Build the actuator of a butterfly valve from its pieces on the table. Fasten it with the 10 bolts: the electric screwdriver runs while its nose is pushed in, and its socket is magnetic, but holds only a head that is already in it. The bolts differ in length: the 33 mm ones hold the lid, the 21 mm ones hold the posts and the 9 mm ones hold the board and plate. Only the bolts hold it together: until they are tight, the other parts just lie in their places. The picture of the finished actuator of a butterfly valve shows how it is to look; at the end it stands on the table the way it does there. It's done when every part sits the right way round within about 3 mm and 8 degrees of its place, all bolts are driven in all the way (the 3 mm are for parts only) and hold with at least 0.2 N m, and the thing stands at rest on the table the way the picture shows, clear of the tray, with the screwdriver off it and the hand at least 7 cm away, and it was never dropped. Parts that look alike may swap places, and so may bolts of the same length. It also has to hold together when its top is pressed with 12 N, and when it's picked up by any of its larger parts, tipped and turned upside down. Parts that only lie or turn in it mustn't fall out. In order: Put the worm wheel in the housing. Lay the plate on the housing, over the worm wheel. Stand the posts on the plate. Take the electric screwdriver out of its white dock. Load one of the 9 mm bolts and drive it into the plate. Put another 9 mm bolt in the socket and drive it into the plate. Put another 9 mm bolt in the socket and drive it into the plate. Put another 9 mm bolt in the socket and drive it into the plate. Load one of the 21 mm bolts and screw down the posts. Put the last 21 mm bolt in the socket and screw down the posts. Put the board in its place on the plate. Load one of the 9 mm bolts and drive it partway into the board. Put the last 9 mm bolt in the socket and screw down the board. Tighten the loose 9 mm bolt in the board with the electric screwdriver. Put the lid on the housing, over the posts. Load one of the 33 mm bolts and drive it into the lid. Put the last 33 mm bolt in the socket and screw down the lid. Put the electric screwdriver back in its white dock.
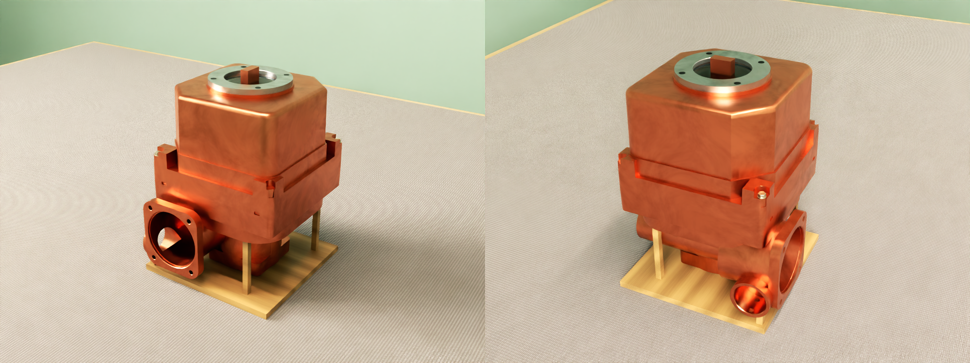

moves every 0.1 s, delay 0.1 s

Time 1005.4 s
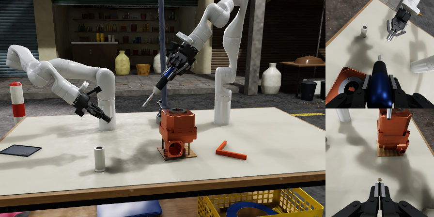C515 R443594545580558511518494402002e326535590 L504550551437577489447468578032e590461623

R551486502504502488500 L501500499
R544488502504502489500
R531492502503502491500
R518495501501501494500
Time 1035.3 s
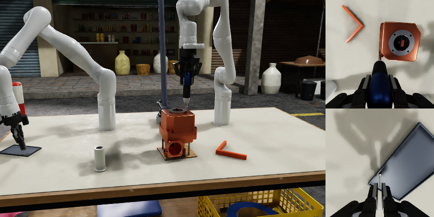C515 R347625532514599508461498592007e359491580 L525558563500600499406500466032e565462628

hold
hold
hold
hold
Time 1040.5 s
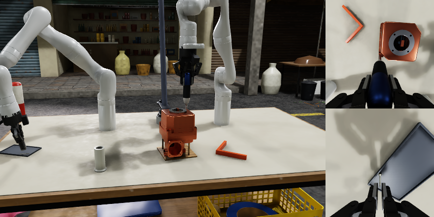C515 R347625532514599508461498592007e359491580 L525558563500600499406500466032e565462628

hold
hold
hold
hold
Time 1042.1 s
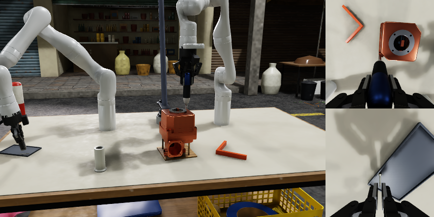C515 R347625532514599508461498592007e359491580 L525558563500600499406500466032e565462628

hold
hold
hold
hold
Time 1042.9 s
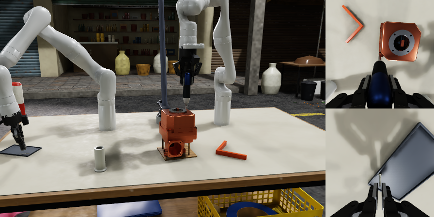C515 R347625532514599508461498592007e359491580 L525558563500600499406500466032e565462628

hold
hold
hold
hold
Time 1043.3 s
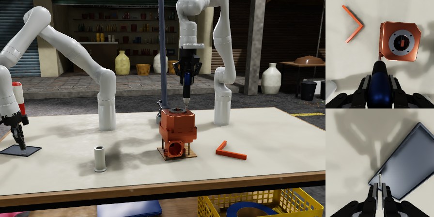C515 R347625532514599508461498592007e359491580 L525558563500600499406500466032e565462628

hold
hold
hold
hold
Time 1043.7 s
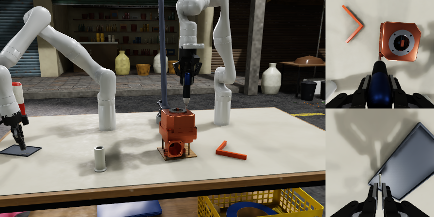C515 R347625532514599508461498592007e359491580 L525558563500600499406500466032e565462628

hold
hold
hold
hold
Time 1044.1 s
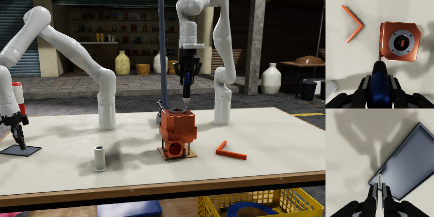C515 R347625532514599508461498592007e359491580 L525558563500600499406500466032e565462628

R499501500499500502500
R497502499498500505504
R495503498497501508500
R494504498496501510506
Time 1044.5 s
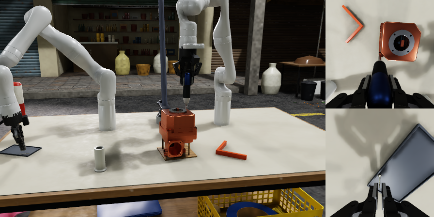C515 R346625532509599506461498592007e362489579 L525558563500600499406500466032e565462628

R495505499496501510500
R497505499496501508500
R498506499
R499507501499502501500
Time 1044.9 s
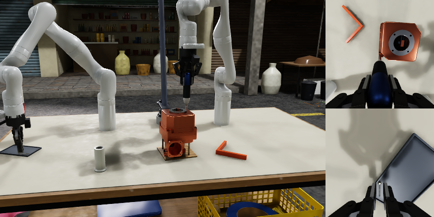C515 R345627532498600502462498593013e366486578 L525558563500600499406500466032e565462628

R499505503500505500500
R498502505500508500500
R499500505500510500500
R499499505500512500500
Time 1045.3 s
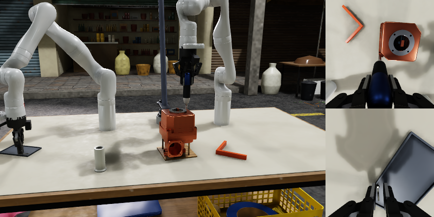C515 R344629533497600501471498596013e367486578 L525558563500600499406500466032e565462628

R500500505500513500500
R500500504500512500500
R500499502500509500500
R499500502500505500500
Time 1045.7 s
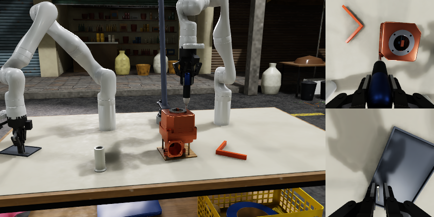C515 R344629535497600501486498599013e368486577 L525558563500600499406500466032e565462628

R500500502500502500500
R500499501
R500494499
R501491498500500498500
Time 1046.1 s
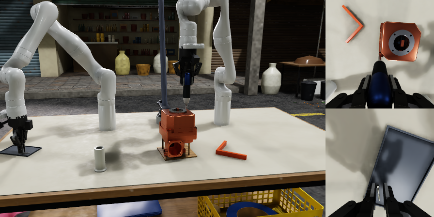C515 R343629536497600502491498600013e369485578 L525558563500600499406500466032e565462628

R503492498501500495500
R504495500501500491500
R506496500501500489500
R505495500501500489500
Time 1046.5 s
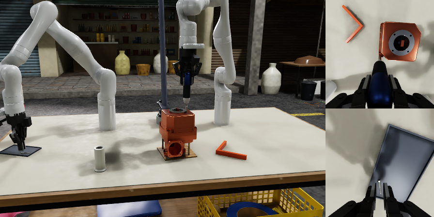C515 R345626535504600502491498600013e366485580 L525558563500600499406500466032e565462628

R505496499501500492500
R503499500500500495500
hold
R500500500500500499500
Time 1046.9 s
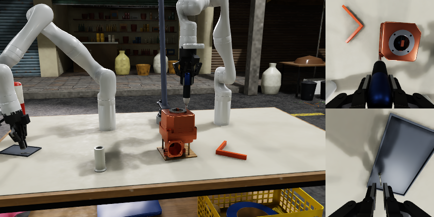C515 R346624535516599503491498600013e361488582 L525558563500600499406500466032e565462628

R501500500
hold
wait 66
L500500500
R500501500500499502500 L500502500
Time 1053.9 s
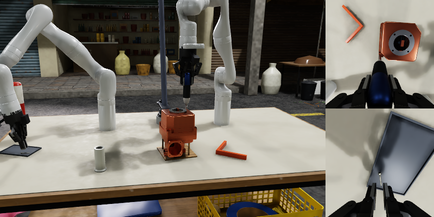C515 R347624535516599503491498600013e361489582 L525558563500600499406500466032e565462628

R500503500500497505503 L500504500
R501506501499495509503 L500506500
R500507501498494511497 L500506500
R500507502498494511500e516491495
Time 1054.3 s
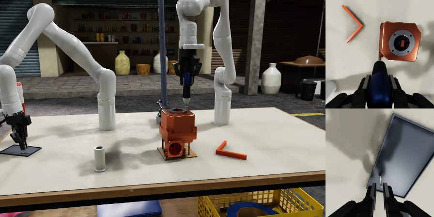C515 R347626535507600503486498599016e366486580 L525559563500600499406500466032e565462628

R500507501499495509500
R501509500 L500505500
R501509501
R500506501
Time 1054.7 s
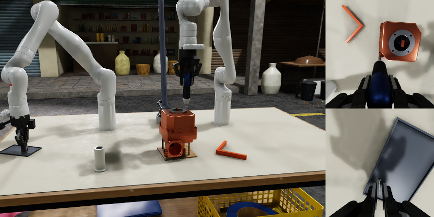C515 R347629535498600502480498598009e368486577 L525559563500600499406500466032e565462628

hold
L501504500
hold
hold
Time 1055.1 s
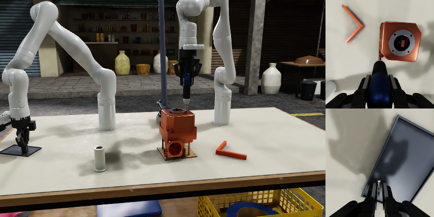C515 R347630536498600502480498598009e368486577 L525559563500600499406500466032e565462628

hold
hold
L500504500
hold
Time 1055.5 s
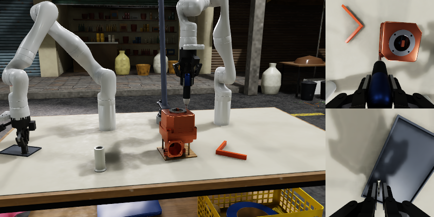C515 R347630536497600502480498598009e368486577 L525559563500600499406500466032e565462628

L500505501
hold
hold
L500504500
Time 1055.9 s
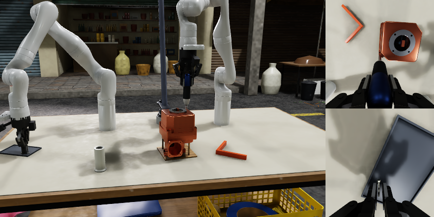C515 R347630536497600502480498598009e368486577 L525559563500600499406500466032e565462628

hold
hold
hold
hold
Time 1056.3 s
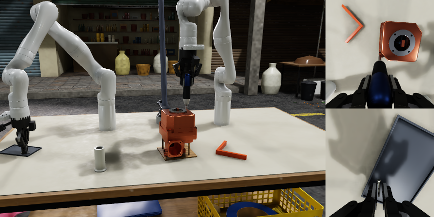C515 R347630536497600502480498598009e368486577 L525559563500600499406500466032e565462628

hold
L500505500
hold
hold
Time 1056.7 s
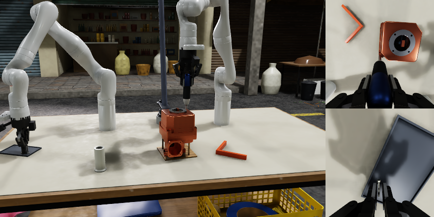C515 R347630536497600502480498598009e368486577 L525559563500600499406500466032e565462628

L500504500
hold
hold
hold
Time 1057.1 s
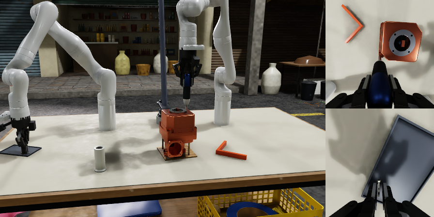C515 R347630536497600502480498598009e368486577 L525559563500600499406500466032e565462628

hold
hold
hold
hold
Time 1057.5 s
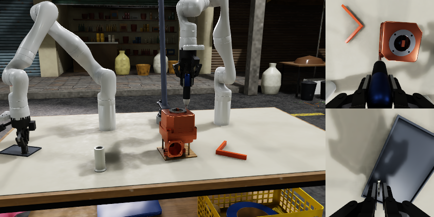C515 R347630536497600502480498598009e368486577 L525559563500600499406500466032e565462628

L500504500
hold
hold
hold
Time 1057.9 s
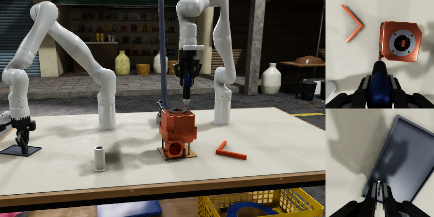C515 R347630536497600502480498598009e368486577 L525560563500600499406500466032e565462628

hold
L500504500
hold
hold
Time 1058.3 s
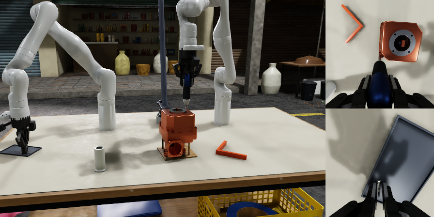C515 R347630536497600502480498598009e368486577 L525560563500600499406500466032e565462628

hold
L500504501
hold
L500504500
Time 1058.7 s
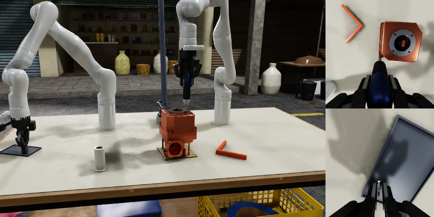C515 R347630536497600502480498598009e368486577 L525560563500600499406500466032e565462628

hold
hold
hold
hold
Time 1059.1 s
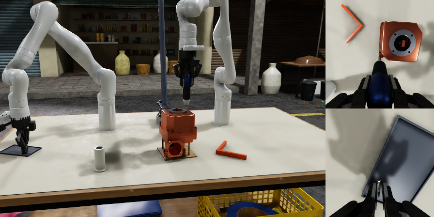C515 R347630536498600502480498598009e368486577 L525560563500600499406500466032e565462628

hold
L500504500
hold
hold
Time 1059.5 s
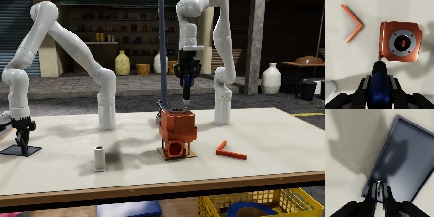C515 R347630536498600502480498598009e368486577 L525560563500600499406500466032e565462628

hold
hold
hold
hold
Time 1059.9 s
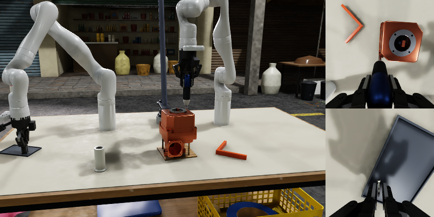C515 R347630536498600502480498598009e368486577 L525560563500600499406500466032e565462628

hold
hold
hold
hold
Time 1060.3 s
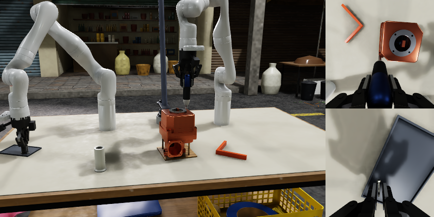C515 R347630536498600502480498598009e368486577 L525560563500600499406500466032e565462628

hold
hold
L501504500
hold
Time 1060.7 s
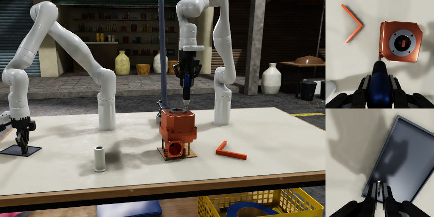C515 R347630536498600502480498598009e368486577 L525560563500600499406500466032e565462628

hold
hold
L500504500
hold
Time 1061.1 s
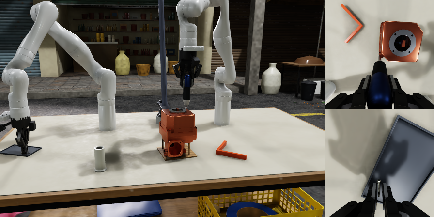C515 R347630536498600502480498598009e368486577 L525560563500600499406500466032e565462628

hold
hold
hold
L500505500
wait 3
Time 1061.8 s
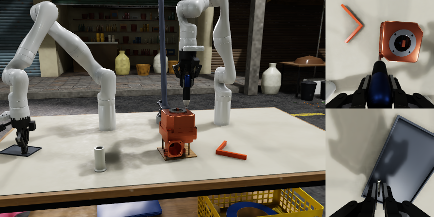C515 R347630536498600502480498598009e368486577 L525560563500600499406500466032e565462628

hold
hold
hold
hold
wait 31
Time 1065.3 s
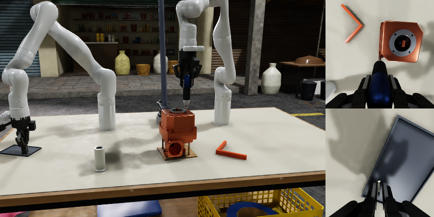C515 R347630536498600502480498598009e368486577 L525560563500600499406500466032e565462628

hold
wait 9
R500501500499500500495
R500501500499500500495
R500501500500500500494
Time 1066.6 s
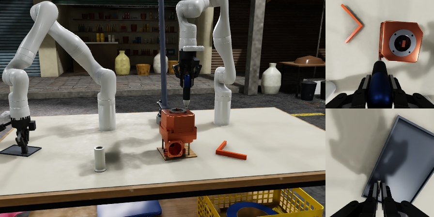C515 R347630535497600501480498598000e368485577 L525560563500600499406500466032e565462628

hold
hold
hold
hold
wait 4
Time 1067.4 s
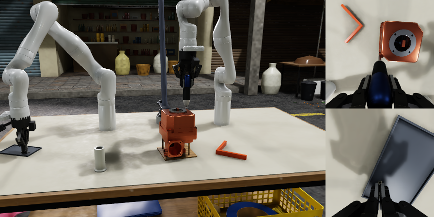C515 R347630535497600501480498598001e368485577 L525560563500600499406500466032e565462628

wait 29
R500498500 L501502500
R500492500 L501497500
R503486499500498499500 L501488500
R510482498500493498500 L500477499
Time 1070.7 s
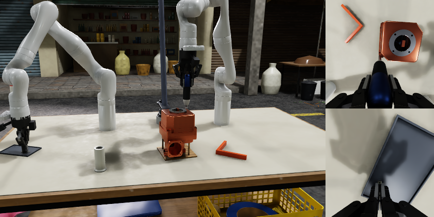C515 R347628536497600501480498598001e369484579 L525560563500600499406500466032e565462628

R518483500500487495500 L500464499
R525486501500481493500 L500462500
R531490503500477491500 L499462500500500501500
R534491502499475490500 L497461498499500503500
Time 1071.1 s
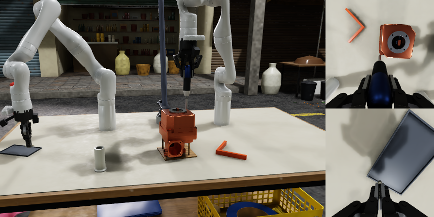C515 R356622535505600502459500591001e369481584 L525546563500600499406500466032e567461630

R534491502497475490500 L492465495498500507500
R536491502497475489500e485504514 L484473491498500514500
R537490502496474489500 L477483488497500520500
R536490502495474489500 L472492485496500525500
